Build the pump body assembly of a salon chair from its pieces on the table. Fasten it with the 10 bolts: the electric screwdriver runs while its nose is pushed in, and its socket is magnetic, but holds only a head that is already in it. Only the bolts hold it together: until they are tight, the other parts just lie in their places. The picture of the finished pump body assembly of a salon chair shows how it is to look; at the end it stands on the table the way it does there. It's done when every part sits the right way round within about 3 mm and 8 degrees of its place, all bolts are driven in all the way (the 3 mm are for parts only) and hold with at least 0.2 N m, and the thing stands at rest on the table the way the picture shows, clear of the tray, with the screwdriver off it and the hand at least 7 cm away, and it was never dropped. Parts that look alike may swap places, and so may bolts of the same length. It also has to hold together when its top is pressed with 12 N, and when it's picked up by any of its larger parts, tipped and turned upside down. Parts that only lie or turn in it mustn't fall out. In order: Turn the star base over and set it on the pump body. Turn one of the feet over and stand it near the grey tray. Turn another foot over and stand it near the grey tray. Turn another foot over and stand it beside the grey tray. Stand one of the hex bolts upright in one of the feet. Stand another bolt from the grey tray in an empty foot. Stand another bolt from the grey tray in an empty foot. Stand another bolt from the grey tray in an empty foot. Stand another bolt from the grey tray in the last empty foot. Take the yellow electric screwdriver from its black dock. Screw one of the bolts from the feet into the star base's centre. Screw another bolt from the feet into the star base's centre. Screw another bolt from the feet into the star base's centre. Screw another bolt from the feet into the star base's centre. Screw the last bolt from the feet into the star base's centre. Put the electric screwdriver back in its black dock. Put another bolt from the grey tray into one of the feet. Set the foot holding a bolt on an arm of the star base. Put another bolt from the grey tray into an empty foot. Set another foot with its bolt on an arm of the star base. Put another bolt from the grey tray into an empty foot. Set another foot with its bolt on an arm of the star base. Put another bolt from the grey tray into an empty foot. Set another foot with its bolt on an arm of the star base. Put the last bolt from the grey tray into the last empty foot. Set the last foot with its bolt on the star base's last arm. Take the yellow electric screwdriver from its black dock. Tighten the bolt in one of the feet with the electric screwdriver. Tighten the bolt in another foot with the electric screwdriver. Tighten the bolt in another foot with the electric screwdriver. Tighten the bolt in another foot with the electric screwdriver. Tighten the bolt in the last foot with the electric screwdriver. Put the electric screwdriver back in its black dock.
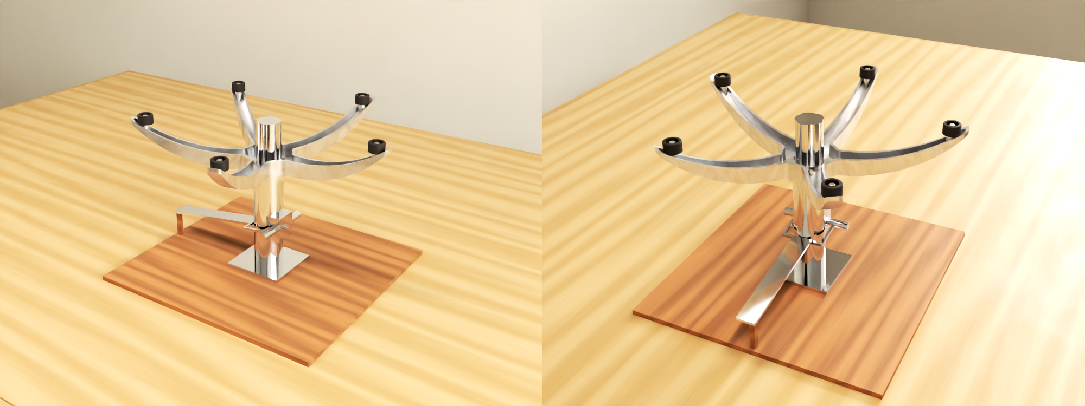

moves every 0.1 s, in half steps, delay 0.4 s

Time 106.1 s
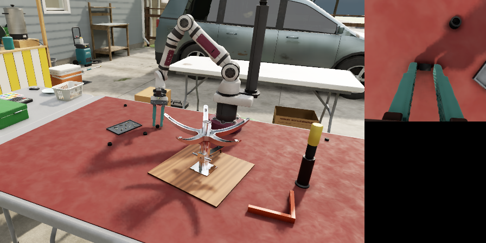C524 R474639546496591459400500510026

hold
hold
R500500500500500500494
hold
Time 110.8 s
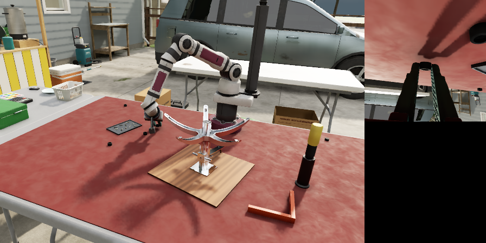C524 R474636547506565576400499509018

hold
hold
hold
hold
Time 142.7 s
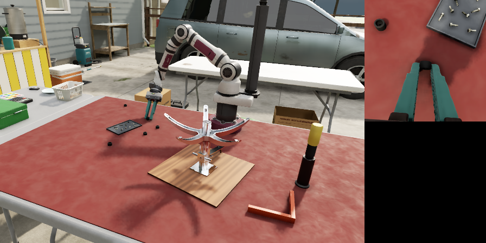C524 R459639569480580444406500533017

R500496502532500489500
R500496500532500487500
R500496500534500488500
R500496502534500488500
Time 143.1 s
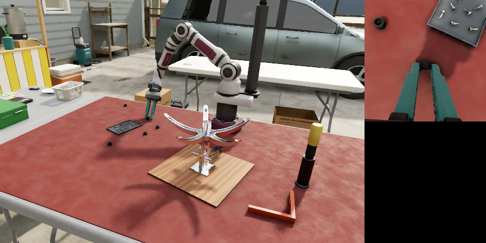C524 R459639569482584449406500533017

R501496502534500488500
R500496500533500490500
R500496500533500490500
R500496500534500488500
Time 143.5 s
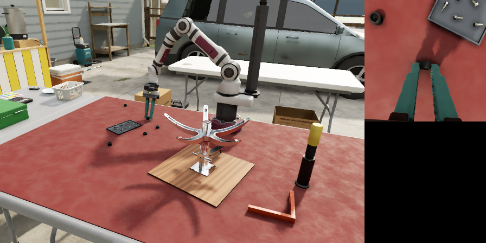C524 R460638569491596473405500533017

R500496500534500488500
R500496500534502488500
R500496502534502488500
R500496502534500488500
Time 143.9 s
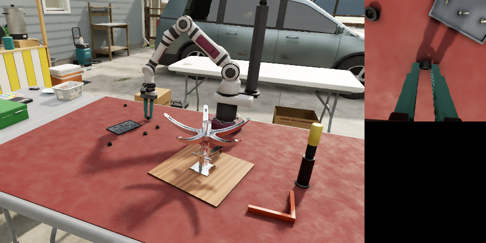C524 R460637570498600496405500532017

R500498500533500490500
R500500500535500490500
R500502500535500490500
R500502500534500488500
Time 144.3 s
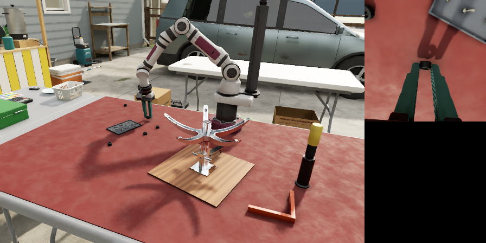C524 R460636570507598521406500533017

R500502500534500488500
R500502500534498488500
R500502498533498490500
R500500498533500490500
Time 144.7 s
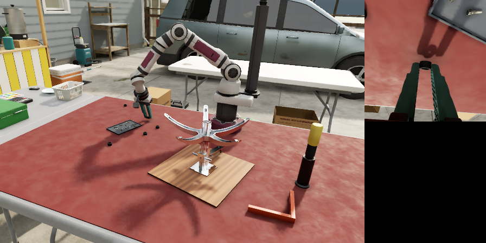C524 R460636570514589544405499533017

R500502500532500489500
R500502500530500489500
R500506500522500493500
R500508500513500497500
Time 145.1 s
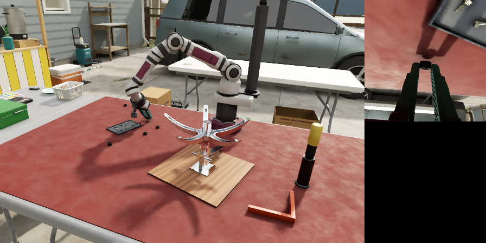C524 R460636570521574563405499532017

R500508500
R500506500
R500506500
hold
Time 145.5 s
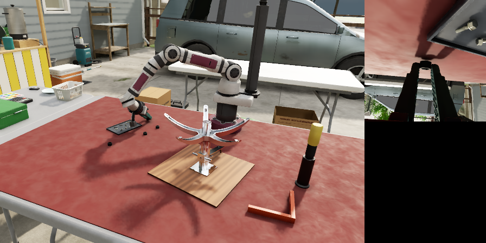C524 R460637570526560576405499533017

R500502500
hold
hold
hold
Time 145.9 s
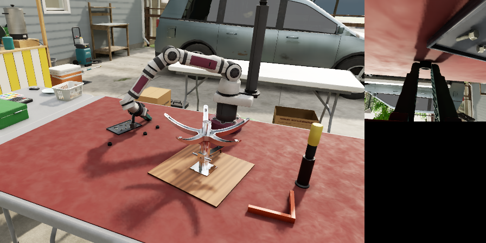C524 R460638570526559577405499532017

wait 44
R500502500500500500515
R500500500500500500508
hold
R500494500
R500488500
R500480500
R497472497498498500500
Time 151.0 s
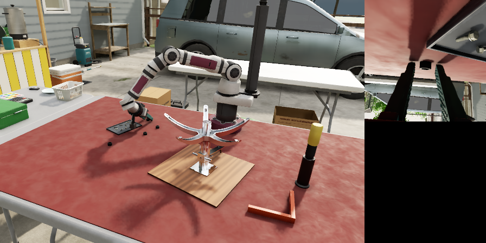C524 R460638570525559577405499532030

R492460490496498499500
R486456480489496501514
R479460468479492503500
R473466460470488503527
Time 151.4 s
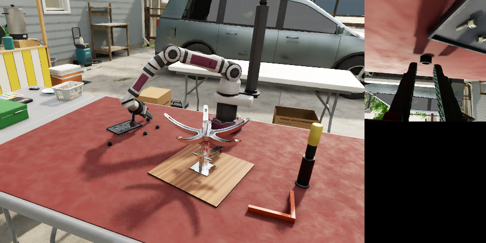C524 R459635569525559577405499532025

R470470457466486504500
R470472455464486503524
R470472457462486505500
R468472457462486505513
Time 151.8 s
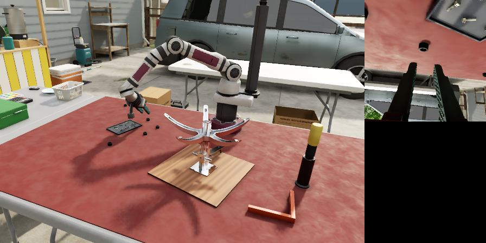C524 R456627565521568571404501528034

R470472457462484505500
R470472457462484505500
R470470457462486505500
R470470457462486505500
